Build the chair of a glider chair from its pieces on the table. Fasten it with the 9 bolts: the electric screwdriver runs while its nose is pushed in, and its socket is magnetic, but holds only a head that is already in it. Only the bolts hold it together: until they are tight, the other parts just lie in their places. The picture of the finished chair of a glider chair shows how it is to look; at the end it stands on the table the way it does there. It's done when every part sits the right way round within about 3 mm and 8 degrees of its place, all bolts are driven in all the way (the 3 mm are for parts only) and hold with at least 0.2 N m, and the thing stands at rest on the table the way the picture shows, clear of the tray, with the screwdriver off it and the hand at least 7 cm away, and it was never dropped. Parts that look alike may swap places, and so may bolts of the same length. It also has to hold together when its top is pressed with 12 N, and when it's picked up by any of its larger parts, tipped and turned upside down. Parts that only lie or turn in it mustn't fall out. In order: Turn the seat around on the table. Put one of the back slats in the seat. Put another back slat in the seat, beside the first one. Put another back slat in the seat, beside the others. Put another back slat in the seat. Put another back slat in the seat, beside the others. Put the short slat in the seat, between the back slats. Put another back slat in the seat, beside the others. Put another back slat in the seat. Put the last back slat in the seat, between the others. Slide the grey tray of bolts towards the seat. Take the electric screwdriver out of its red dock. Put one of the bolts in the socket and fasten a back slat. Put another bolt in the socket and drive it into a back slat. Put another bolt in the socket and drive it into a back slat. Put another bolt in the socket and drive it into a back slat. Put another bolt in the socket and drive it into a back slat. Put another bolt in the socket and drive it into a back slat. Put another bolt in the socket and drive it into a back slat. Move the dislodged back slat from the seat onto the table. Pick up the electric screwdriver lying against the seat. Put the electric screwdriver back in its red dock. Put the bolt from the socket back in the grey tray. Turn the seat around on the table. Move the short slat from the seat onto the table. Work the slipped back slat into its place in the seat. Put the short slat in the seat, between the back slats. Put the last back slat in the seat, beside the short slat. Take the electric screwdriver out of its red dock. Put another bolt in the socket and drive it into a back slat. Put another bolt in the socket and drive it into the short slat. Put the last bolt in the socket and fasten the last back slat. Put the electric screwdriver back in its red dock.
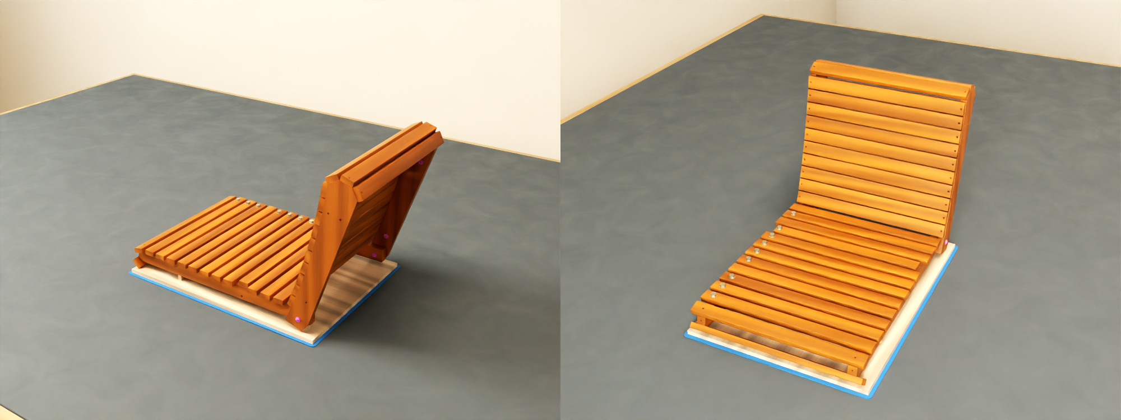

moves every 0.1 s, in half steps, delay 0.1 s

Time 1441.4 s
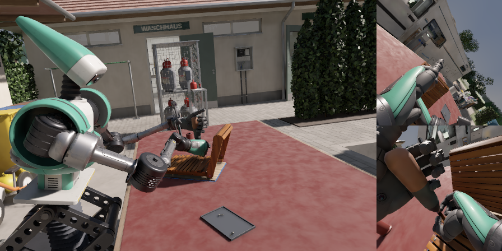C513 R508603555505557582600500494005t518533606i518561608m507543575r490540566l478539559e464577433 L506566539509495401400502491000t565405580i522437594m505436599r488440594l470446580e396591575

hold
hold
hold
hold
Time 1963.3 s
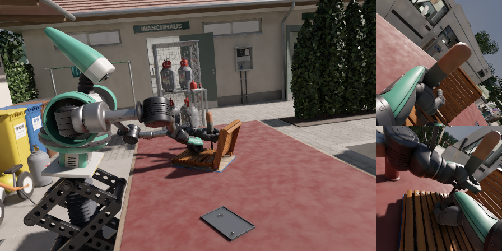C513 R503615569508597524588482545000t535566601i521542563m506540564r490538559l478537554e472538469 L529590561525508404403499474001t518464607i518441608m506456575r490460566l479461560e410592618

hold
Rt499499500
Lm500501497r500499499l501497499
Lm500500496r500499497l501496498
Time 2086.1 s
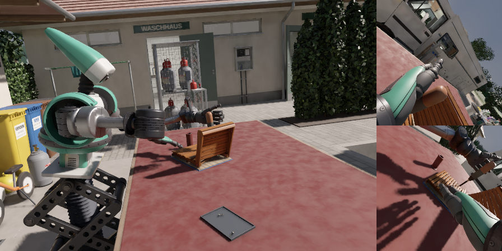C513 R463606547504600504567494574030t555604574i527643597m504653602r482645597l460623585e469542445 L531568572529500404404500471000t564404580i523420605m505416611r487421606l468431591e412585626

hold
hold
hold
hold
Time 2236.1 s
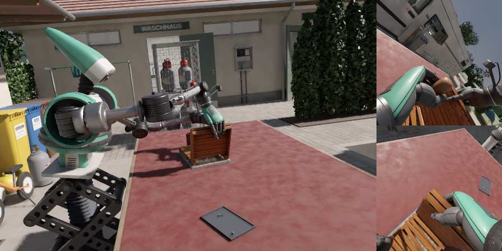C513 R530581544499592539553534422000t525543625i520567623m503550625r488553620l472603603e472534473 L531572577500499400400499500021t514473625i521437626m504437625r487436622l473430610e424584618

Rm502486493r500502501
Rr500499500
hold
Rr500499500
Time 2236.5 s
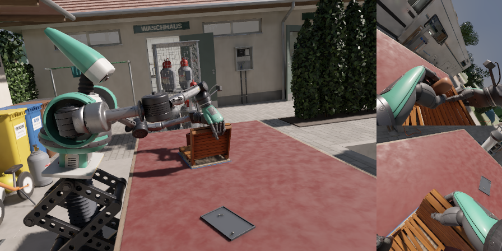C513 R530581545499592539553533422000t525543625i520567623m504550625r488553620l472603603e472534473 L531572577500499400400499500021t514473625i521437626m504437625r487436622l473430610e424584618

Rm502484492r500502500
Rm502484492
Rm502485493
Rr500497499
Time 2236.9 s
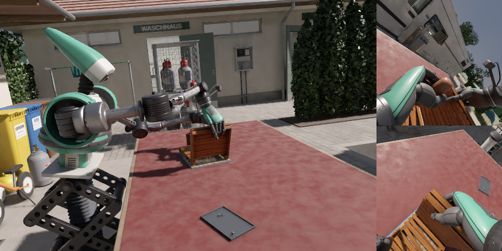C513 R530581545499592538553533422000t525543625i520567623m503549625r488555620l472603603e472534474 L531572577500499400400499500021t514473625i521437626m504437625r487436622l473430610e424584618

Rm502487492 L500498493
Rm503485492 L499498483500502500500
Rr501500500 L501500469
Ri500486497r500502501 L502500463
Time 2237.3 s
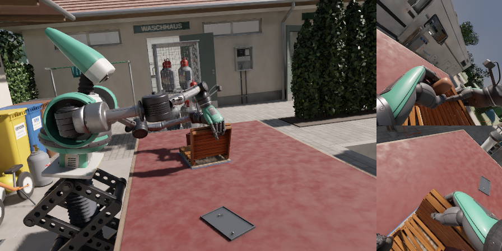C513 R530581544499593537553532421000t525543625i520567623m503549624r488552620l472603603e472534474 L531572575499499400400500501020t514472625i521437626m504437625r487437621l472431610e424584617

Ri500487497 L504500462
Ri500489498r500497499 L505500467l500501500
Rr501498499 L504500479
L502500487
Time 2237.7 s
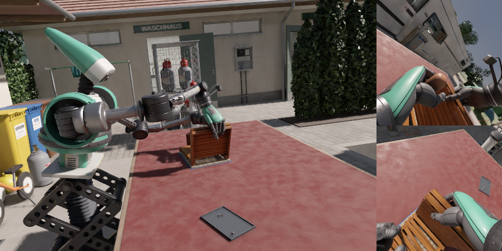C513 R530580544499592539553533422000t525543625i520566622m503549625r487556621l472603603e472534473 L532572568499499400400500501016t515469624i521437626m504437625r487437621l472435609e424585616

Rm503486494 L501500491
Ri501488497r501497499 L501500491
Ri501489497m503486493 L501500491
L502500494
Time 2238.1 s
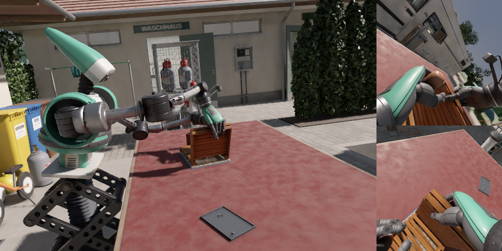C513 R530581544499592538553533422000t526543625i520566623m503549625r488555621l472603603e472534474 L532572566499499400400499501016t515469624i521437626m504437625r487437621l473435609e425585615

Ri500489498 L501500496
L502500494
R502496501497502498500m503487493r501498499 L499500502
Rm503485492 L499500504
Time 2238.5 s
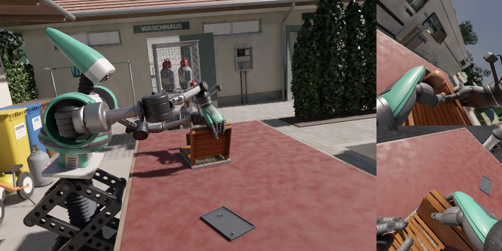C513 R530580544498592540553535423000t525544625i520566623m503549625r487554620l472603603e472534472 L532572565499499400400500501017t515469624i521437626m504437625r487437621l472435609e425586614

R499498502r501497499
hold
hold
hold
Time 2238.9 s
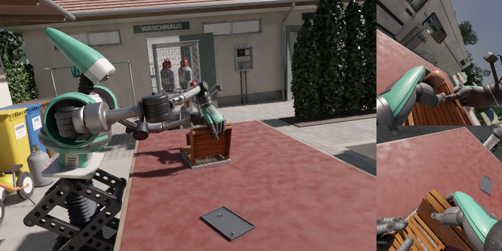C513 R530580544498591541553535423000t525544625i519566623m503549625r488555621l472603603e472534472 L532572565499499400400500501017t515469624i521437626m504437625r487437621l473435609e425586614

hold
hold
hold
hold
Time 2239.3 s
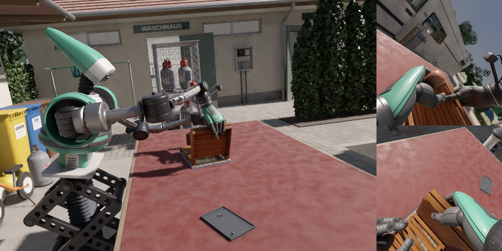C513 R530580544498591541553535423000t525544625i519566623m503549625r488555621l472603603e472534472 L532572565499499400400500501017t515469624i521437626m504437625r487437621l473435609e425586614

R499498502494500498500
hold
hold
hold
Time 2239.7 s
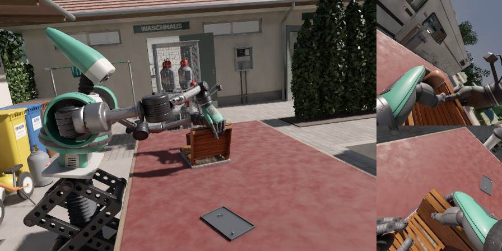C513 R530580545498591541553536423000t525544625i519566623m503549625r488554621l472603603e472534472 L533572565499499400400500501017t515469624i521437626m504437625r487437621l473434609e425586614

hold
hold
hold
hold
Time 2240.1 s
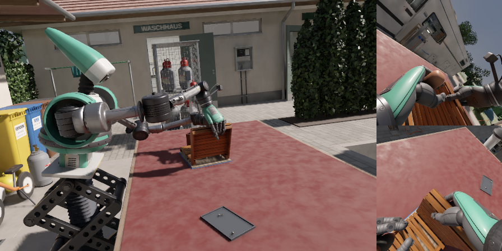C513 R530580544498591541553536423000t525544625i519566623m503550626r488554621l472603603e472534472 L532572565499499400400500501017t515469624i521437626m504437625r487437621l473435609e425586614

hold
hold
hold
hold
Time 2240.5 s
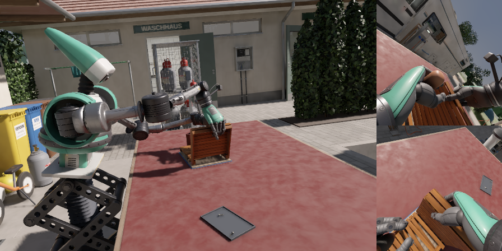C513 R530580544498591541553535423000t525544625i519566623m503549625r488554620l472603603e472534472 L532572565499499400400500501017t515469624i521437626m504437625r487437621l473435609e425586614

Rr500499500
hold
Rr500498499
Rr500500499
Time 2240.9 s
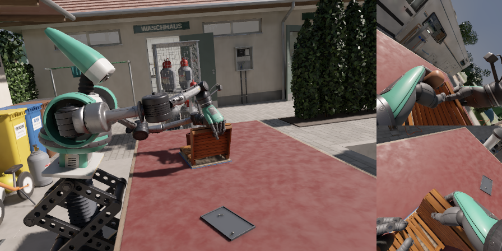C513 R530580544498591541553535423000t525544625i519566623m503549625r488554621l472603603e472534472 L532572565499499400400500501017t515469624i521437626m504437625r487437621l473435609e425586614

Rr500499500
Rr501497499
hold
Rr500499500
